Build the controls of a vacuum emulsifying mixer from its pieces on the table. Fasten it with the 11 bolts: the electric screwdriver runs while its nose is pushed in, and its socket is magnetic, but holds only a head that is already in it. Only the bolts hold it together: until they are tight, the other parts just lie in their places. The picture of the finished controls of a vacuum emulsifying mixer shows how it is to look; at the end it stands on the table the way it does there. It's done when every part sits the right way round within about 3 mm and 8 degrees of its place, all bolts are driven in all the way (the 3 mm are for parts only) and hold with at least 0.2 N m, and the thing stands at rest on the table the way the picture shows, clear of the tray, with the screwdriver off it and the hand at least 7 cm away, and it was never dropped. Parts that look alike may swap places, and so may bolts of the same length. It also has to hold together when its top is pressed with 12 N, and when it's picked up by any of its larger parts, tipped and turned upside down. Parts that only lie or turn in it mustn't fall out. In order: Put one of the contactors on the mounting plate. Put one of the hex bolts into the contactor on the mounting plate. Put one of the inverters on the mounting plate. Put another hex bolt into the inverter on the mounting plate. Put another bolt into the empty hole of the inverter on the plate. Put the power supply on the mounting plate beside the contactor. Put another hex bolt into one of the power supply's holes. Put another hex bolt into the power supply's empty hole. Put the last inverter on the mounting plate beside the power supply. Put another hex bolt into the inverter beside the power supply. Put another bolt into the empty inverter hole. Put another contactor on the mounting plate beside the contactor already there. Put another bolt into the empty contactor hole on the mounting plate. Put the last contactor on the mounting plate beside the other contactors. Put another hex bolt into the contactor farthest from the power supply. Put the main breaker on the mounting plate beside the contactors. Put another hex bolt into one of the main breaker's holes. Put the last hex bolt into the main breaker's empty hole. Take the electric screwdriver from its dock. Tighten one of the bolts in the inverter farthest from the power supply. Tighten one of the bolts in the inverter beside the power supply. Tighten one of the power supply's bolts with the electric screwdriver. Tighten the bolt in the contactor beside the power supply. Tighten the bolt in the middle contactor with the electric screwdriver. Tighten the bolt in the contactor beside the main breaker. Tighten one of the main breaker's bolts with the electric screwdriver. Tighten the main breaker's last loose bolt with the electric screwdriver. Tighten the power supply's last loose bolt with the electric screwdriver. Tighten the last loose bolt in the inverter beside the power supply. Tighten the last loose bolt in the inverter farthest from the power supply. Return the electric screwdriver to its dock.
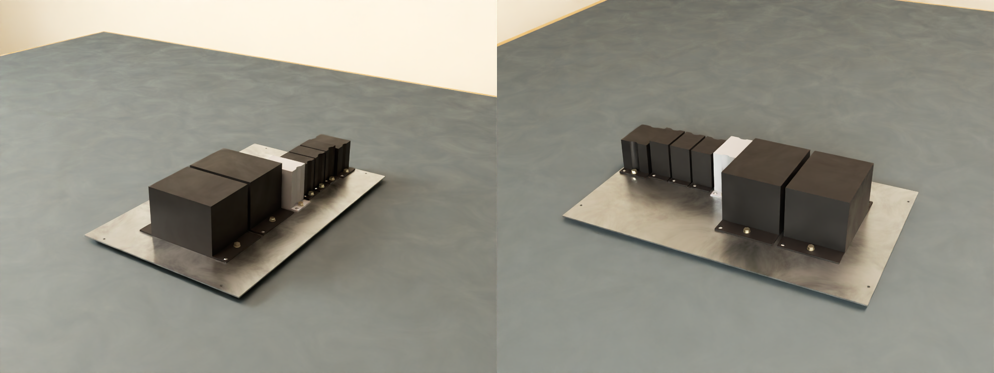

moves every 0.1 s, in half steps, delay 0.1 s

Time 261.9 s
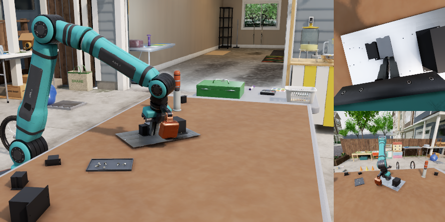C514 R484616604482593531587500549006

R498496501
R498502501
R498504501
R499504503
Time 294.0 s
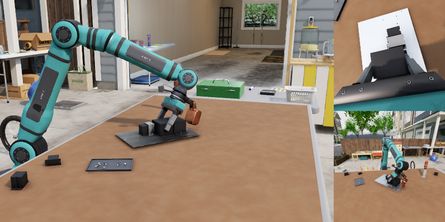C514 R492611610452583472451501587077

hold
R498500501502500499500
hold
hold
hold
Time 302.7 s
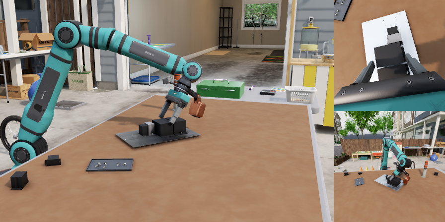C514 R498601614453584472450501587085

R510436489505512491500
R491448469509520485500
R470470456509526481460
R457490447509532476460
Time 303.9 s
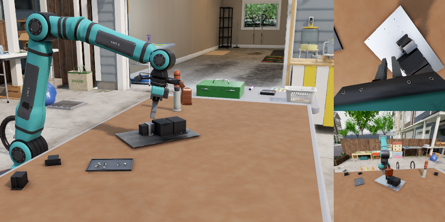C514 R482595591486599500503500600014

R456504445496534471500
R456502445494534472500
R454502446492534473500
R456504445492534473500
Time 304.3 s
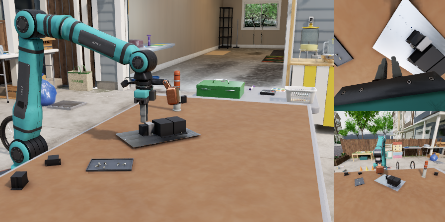C514 R475596580503600499524500597014

R455504443491534474500
R455504441489534474500
R453504442487534475500
R453504442484534474500
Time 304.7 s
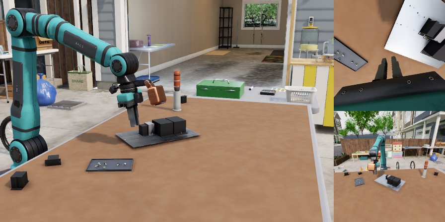C514 R466598568520597490547499588014

R452502440482534475500
R451500438481534478500
R451500438482534479500
R453502438480534480500
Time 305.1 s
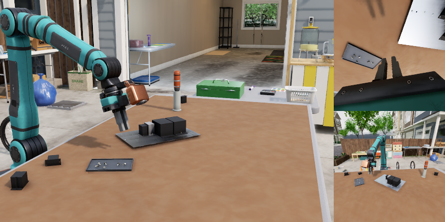C514 R458598558529593477563499578014

R453502438478534479500
R453500438477534482500
R450500437477534482500
R450504435478534484500
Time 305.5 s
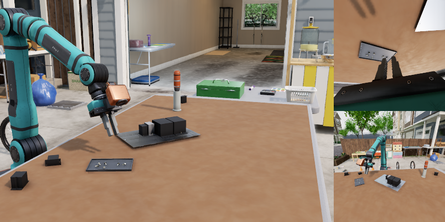C514 R450599546534585458578499562014

R450512437479530487500
R456522439483522492500
R463530446487514495500
R475532458492508497500
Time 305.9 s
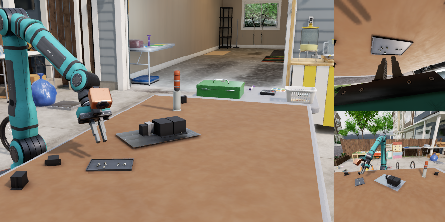C514 R442602535532577445587499550014

R487528475
R495516489
hold
R498500501
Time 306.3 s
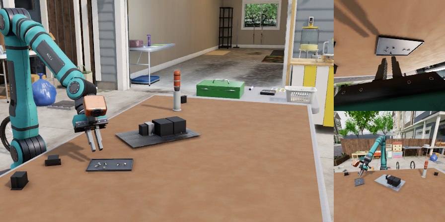C514 R441607531532576443588500548014

hold
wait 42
R500502500497500499500
R503506497495500498500
R504508494491500495500
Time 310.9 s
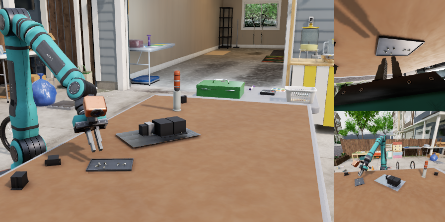C514 R441607531532575442588500548014

R502508495489500494500
R500508496489500494500
R501506497489500494500
R503506497491500495500
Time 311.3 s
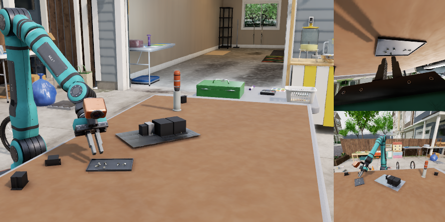C514 R441609530534570438588500548014

R501506497491500495500
R501506497491500495500
R499504498491500495500
R499504498492500497500
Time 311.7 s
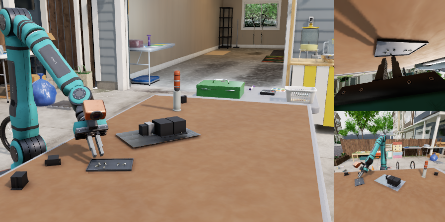C514 R442611529536566434588500548014

R502504499494500496500
R502504499494500496500
R502504499494500496500
R500504500492500497500
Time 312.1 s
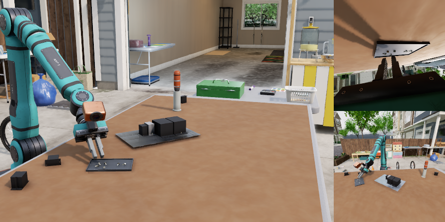C514 R442612529538562431588500548014

R500504500492500497500
R500504500494500496500
R500504500494500496500
R501506502
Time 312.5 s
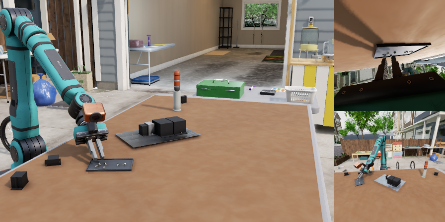C514 R442613528539559429588500548014

R501508502
R498508501
R498508501
R496506502
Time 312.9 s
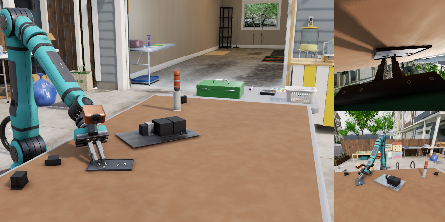C514 R443615528539558428588500548014

R499504503
hold
hold
R498498501
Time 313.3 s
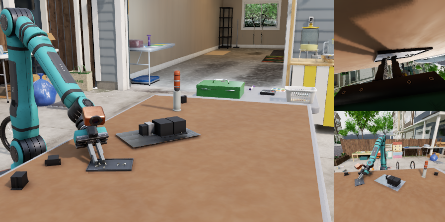C514 R442616528539558428588500548014

hold
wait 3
R499498503500500500486
hold
hold
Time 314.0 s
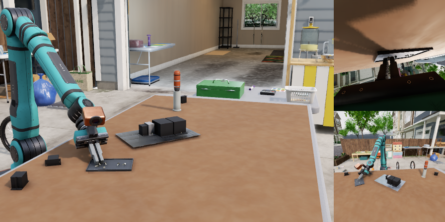C514 R442616528539558428588500548006

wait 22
R498490501
R499476503
R499460503
R497448508
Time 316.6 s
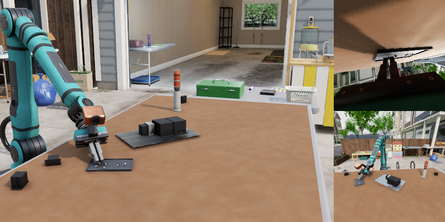C514 R442614528539558428588500548006

R494442511500496500500
R490442517502492499500
R486448519503490501500
R485458522503488503500
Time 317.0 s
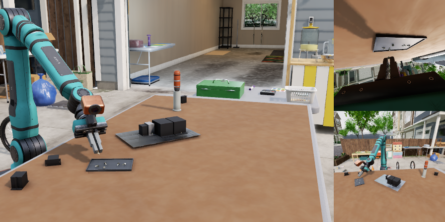C514 R441605530541558430586500551006

R485466520504488505500
R488472516505488502500
R489478514505488502500
R490482513503488503500
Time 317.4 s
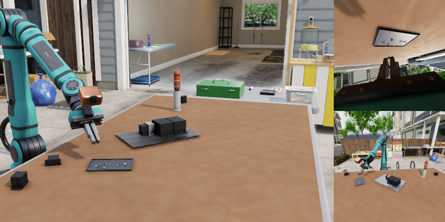C514 R439599534545562436582500557006

R490482513503488503500
R490482513503488503500
R489484514503488503500
R489484516504486505500
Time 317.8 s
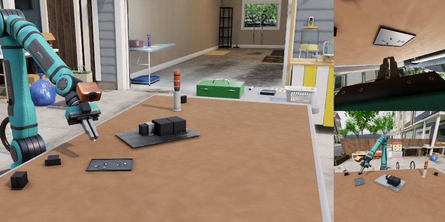C514 R437596536548564440578500563006

R488484516504484505500
R486482519505484507500
R484480522507480506500
R482478530508476508500
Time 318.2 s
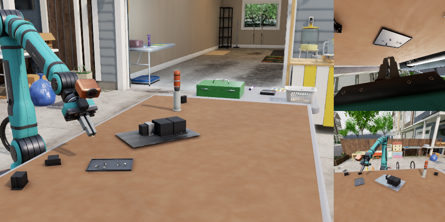C514 R435594538551567446572501570006

R477474538508468509500
R474472544509464511500
R472470551510460513500
R475472557509458516500
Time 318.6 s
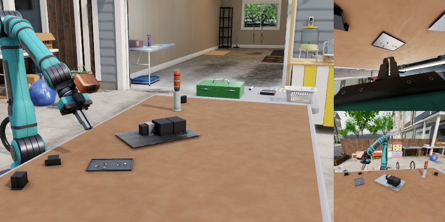C514 R431589545556573460557501582006

R481476561509458516500
R487478565508458518500
R490480568508458518500
R491484569506458519500
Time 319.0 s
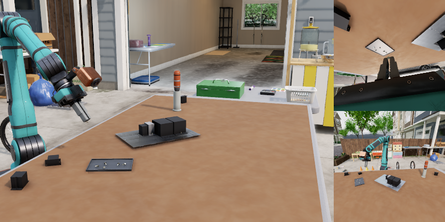C514 R428585558556581481530502595006

R495488568506458519500
R501490567504458520500
R505492567504458520500
R505492567502458519500
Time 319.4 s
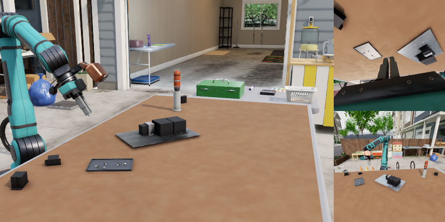C514 R428583568550587495507502600006

R507494567502458519500
R512496567500458520500
R515498565498458520500
R516498563497458519500
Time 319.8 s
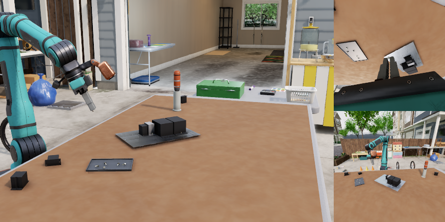C514 R430582581539592506481501598006

R516498561495458519500
R517498558495458518500
R519498557495458518500
R518498556494458516500
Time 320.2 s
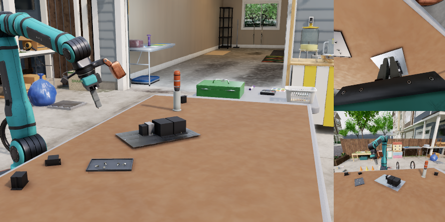C514 R433582593524596512453501588006

R520500555492458517500
R522502556492460517500
R524500555489460516500
R524500555489460514500
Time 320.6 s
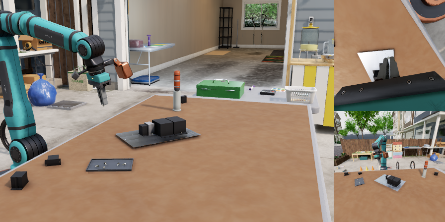C514 R437582601512599512434499575006

R523500553489458514500
R524500551490458511500
R526500550490458511500
R528502549487458510500
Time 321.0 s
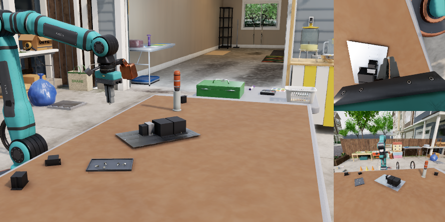C514 R442583611502600505417498555006

R532506547487458510500
R533510545486458508500
R536512543485458506500
R539514540485458506500
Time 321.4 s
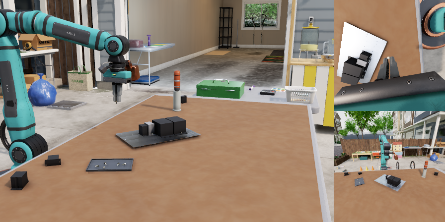C514 R447584619495600496405497531006

R545518537485458505500
R547520532485458505500
R549520527486458502500
R553524521485458500500
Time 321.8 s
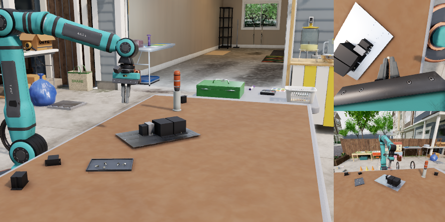C514 R456588626495599484400495505006

R553526512485458500500
R553528505484458498500
R555530500486458497500
R557532495485458496500
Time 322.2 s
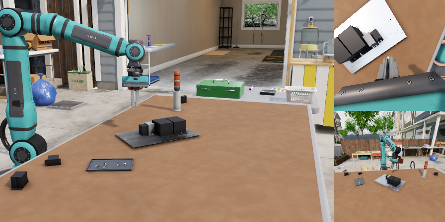C514 R466593628500597474402495480006

R561540491485458496500
R569548487487460495500
R569556487489470496500
R561558489494482496500
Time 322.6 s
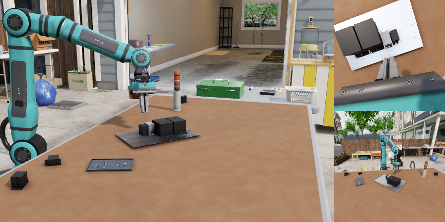C514 R477601626510594467411494456006

R544554492497490497500
R528544494
R514530496
R504516498
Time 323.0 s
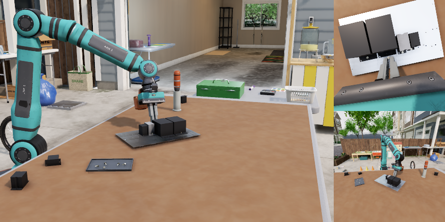C514 R486611625513593466413494450006

hold
hold
hold
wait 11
R500502496
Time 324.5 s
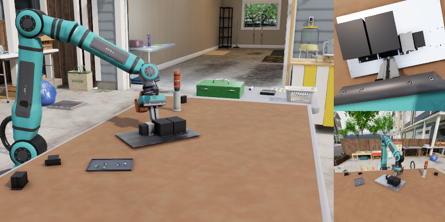C514 R486612625513593466413494450006

R504508489
R505514487
R504514489
R502512495
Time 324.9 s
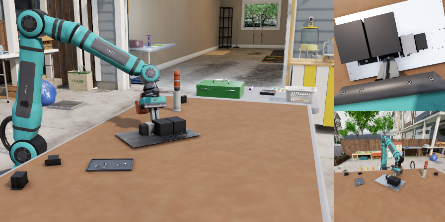C514 R487615623513593466413494450006

R500508500
R498506501
hold
hold
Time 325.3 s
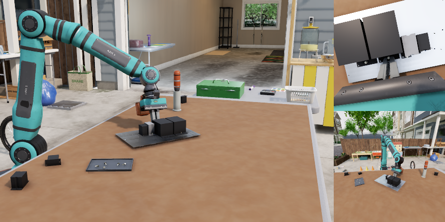C514 R487616623514593465413494450006

hold
hold
hold
hold
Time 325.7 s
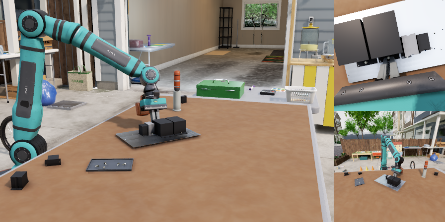C514 R487616623514593465413494450006

hold
hold
hold
hold
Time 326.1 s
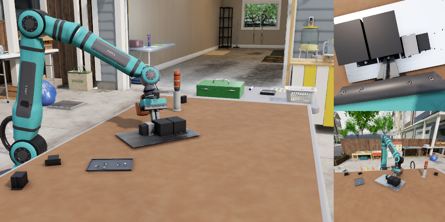C514 R487616623514593465413494450006

hold
hold
hold
hold
hold
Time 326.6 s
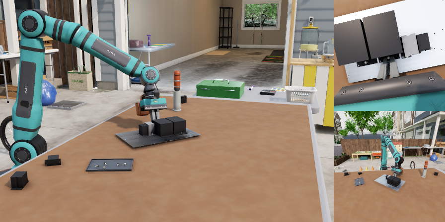C514 R487616623514593465413494450006

hold
hold
hold
R497502499
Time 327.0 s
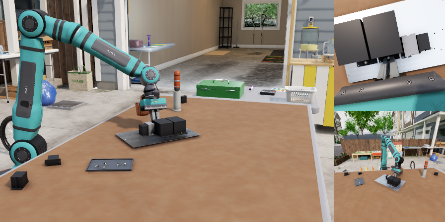C514 R487616623514593465413494450006

R497498499
R497494499
hold
R497496499
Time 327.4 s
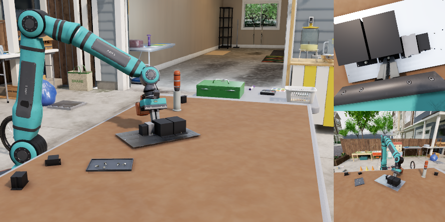C514 R487615623513593466413494450006

R497500499
R497502499
R497502499
R499502498
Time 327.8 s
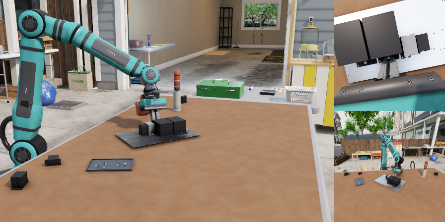C514 R487616623513593466413494450006

hold
hold
hold
hold
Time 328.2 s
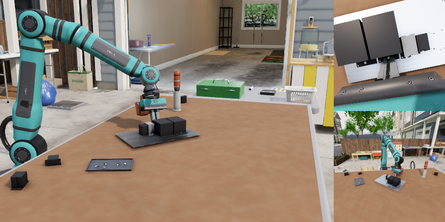C514 R487616623513593466413494450006

hold
hold
hold
hold
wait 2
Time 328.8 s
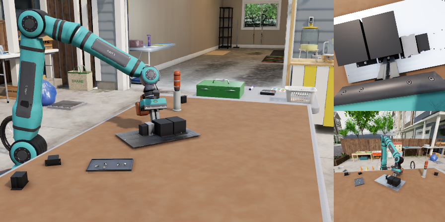C514 R487616623513593466413494450006

hold
hold
hold
hold
